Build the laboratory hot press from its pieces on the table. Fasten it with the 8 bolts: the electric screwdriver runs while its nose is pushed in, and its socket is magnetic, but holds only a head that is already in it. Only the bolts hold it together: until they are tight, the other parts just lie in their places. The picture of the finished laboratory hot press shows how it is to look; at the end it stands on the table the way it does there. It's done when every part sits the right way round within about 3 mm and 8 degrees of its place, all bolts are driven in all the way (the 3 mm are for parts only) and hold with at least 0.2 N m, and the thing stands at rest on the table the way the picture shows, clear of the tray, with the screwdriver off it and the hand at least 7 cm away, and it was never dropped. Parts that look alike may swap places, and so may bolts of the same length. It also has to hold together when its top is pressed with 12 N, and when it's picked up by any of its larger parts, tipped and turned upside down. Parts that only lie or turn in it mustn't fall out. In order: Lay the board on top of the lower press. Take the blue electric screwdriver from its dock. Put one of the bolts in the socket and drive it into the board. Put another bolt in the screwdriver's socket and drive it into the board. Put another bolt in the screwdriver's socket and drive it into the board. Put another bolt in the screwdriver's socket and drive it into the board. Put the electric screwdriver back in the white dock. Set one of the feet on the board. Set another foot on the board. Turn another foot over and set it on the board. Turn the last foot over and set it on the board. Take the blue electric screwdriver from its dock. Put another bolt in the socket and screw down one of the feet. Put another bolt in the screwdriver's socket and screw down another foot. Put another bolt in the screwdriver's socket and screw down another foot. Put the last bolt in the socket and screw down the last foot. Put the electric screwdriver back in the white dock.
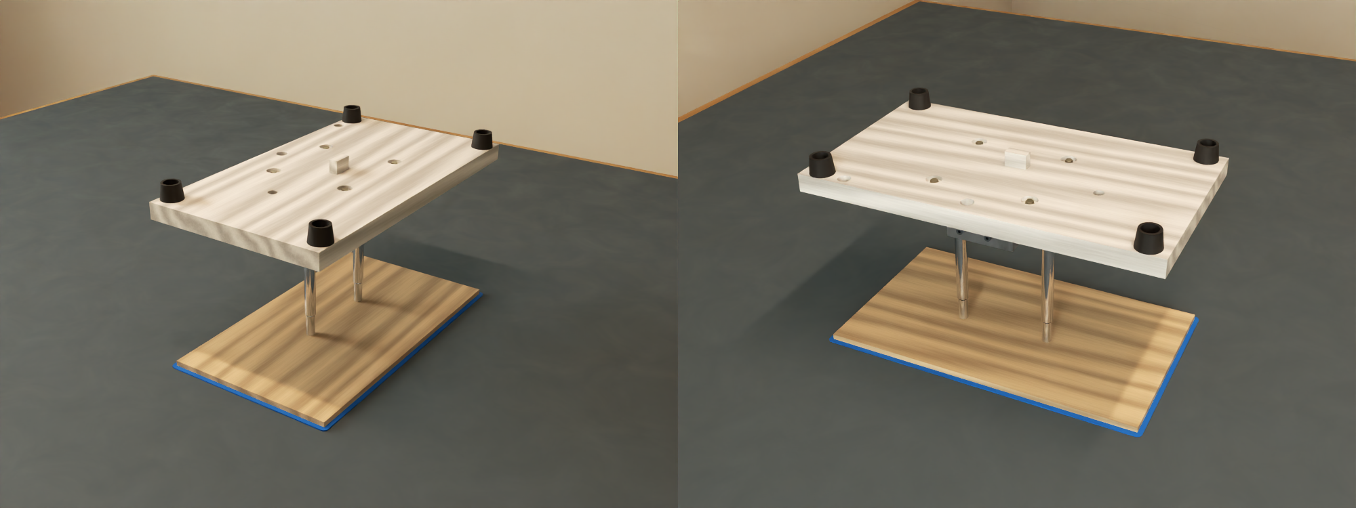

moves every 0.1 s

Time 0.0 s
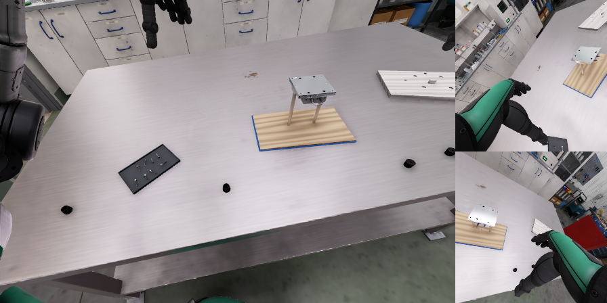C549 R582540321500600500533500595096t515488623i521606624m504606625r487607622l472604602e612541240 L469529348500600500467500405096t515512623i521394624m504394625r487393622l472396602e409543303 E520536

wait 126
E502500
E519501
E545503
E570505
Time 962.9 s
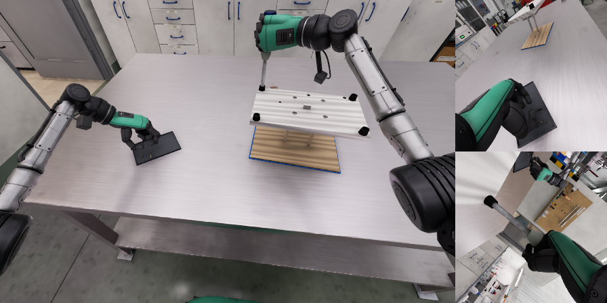C549 R522549402479511597404516477000t535564603i520539566m505537566r491533561l478532559e572562285 L433615356510598484409503458004t518467607i518439608m506457574r490459566l479461560e403577274 E507539

hold
R501503500
hold
Re492506498
hold
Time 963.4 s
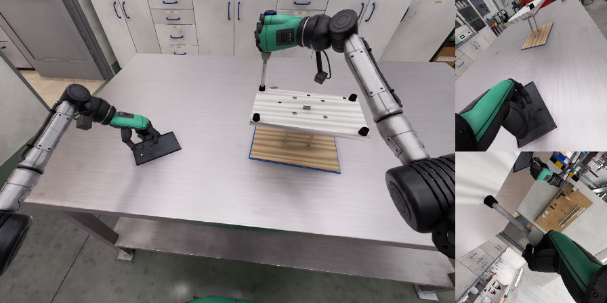C549 R522549402479510597404516477000t535564603i520539566m505537566r491533561l478532559e571562285 L433615356510598484409503458004t518467607i518439608m506457574r490459566l479461560e403577274 E507539

R500502501l500510489
hold
R501503500
R501503500
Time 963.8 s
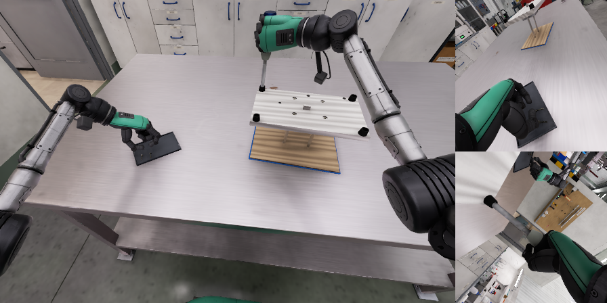C549 R522549402479510597404516477000t535564603i520539566m505537566r491534561l478532559e570563285 L433615356510598484409503458004t518467607i518439608m506457574r490459566l479461560e403577274 E507539

hold
hold
R500502500
hold
hold
hold
hold
hold
Ri501507490
hold
Rl499509489
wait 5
R501503500
R501505500501500500500
R502506500
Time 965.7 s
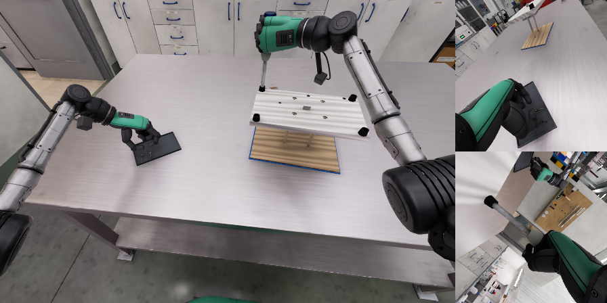C549 R522550402479510597404516477000t535564603i520539566m505537566r491534561l478532559e570563285 L433615356510598484409503458004t518467607i518439608m506457574r490459566l479461560e403577275 E507539

R502505501502500500500
R502505501i500507489
R501506501l500510488
R501506501
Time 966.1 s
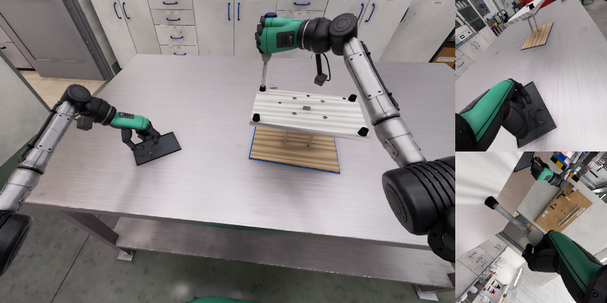C549 R523550403479509597404516477000t535564603i520539566m505537566r491534561l478532559e570564285 L433615357510598484409503458004t518467607i518439608m506457574r490459566l479461560e403578275 E507539

R500506501
hold
R501506501
R501506501
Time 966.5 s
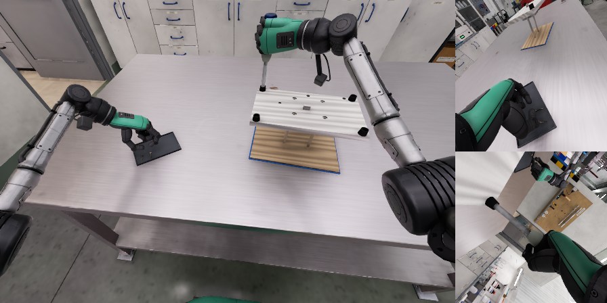C549 R523550403479510597404516477000t535564603i520539566m505537566r491534561l478532559e570564285 L433615357510598484409503458004t518467607i518439608m506457574r490459566l479461560e403578275 E507539

hold
R500506501
hold
R500507501
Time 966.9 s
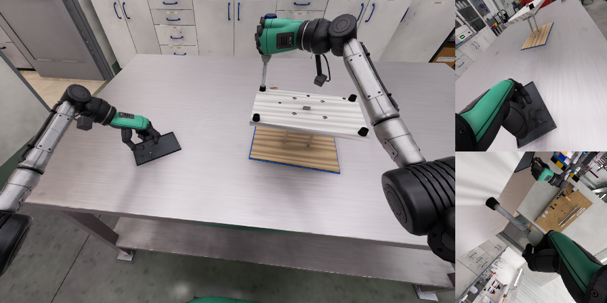C549 R523551403479510597404516477000t535564603i520539566m505537566r491534561l478532559e570564285 L433615357510598484409503458004t518467607i518439608m506457574r490459566l479461560e403578275 E507539

R501506501502500500500
R501506501
hold
R500507501
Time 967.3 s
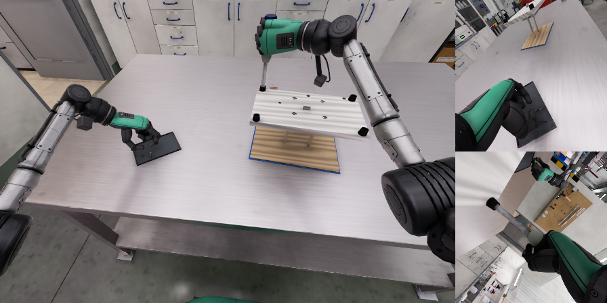C549 R523551403479509597404516477000t535564603i520539566m505537566r491534561l478532559e570564284 L433615357510598484409503458004t518467607i518439608m506457574r490459566l479461560e403578275 E507539

hold
hold
hold
hold
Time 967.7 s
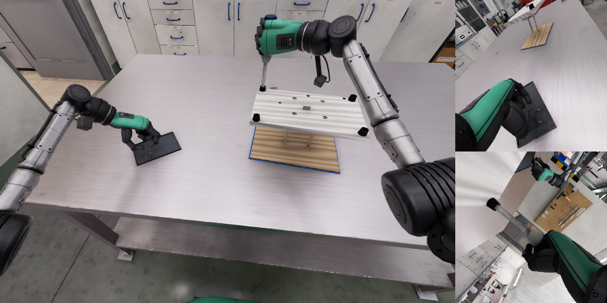C549 R523551403479509597404516477000t535564603i520539566m505537566r491534561l478532559e570564284 L433615357510598484409503458004t518467607i518439608m506457574r490459566l479461560e403578275 E507539

hold
hold
Re487510498
hold
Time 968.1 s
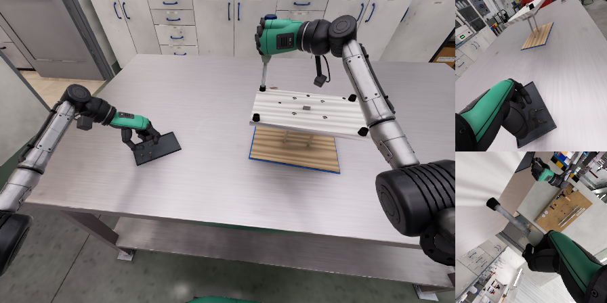C549 R523551402479509597404516477000t535564603i520539566m505537566r491534561l478532559e568565284 L433615357510598484409503458004t518467607i518439608m506457574r490459566l479461560e403578275 E507539

R500507501i500507490
hold
hold
hold
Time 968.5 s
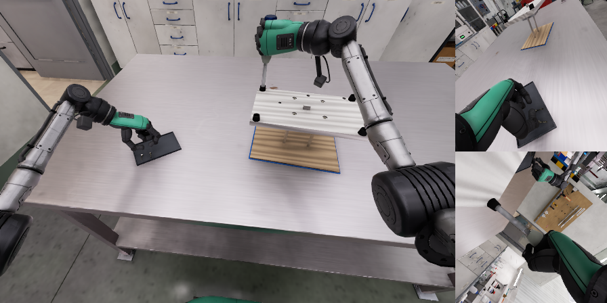C549 R523551402479509597404516477000t535564603i520539566m505537566r491534561l478532559e567566284 L433615357510598484409503458004t518467607i518439608m506457574r490459566l479461560e403577275 E507539

R500507501
hold
hold
hold
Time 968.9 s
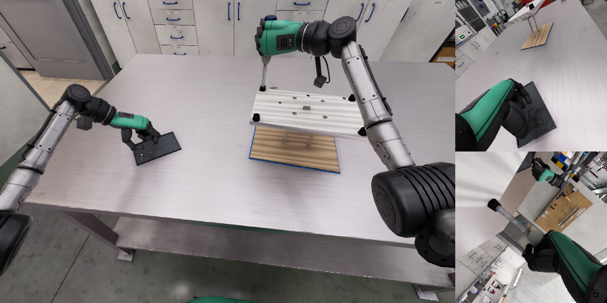C549 R523551402479509597404516477000t535564603i520539566m505537566r491534561l478532559e567566284 L433615357510598484409503458004t518467607i518439608m506457574r490459566l479461560e403577275 E507539

hold
hold
Ri501507490
hold
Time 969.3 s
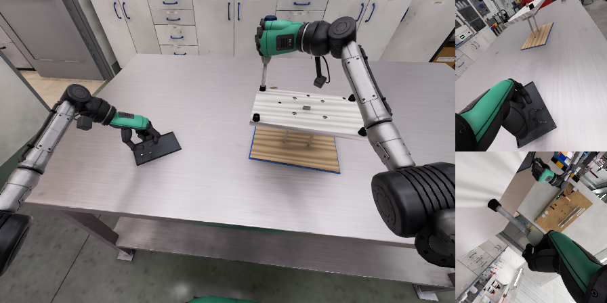C549 R523551402479509597404516477000t535564603i520539566m505537566r491534561l478532559e567566284 L433615357510598484409503458004t518467607i518439608m506457574r490459566l479461560e403577275 E507539

hold
hold
R500506501
hold
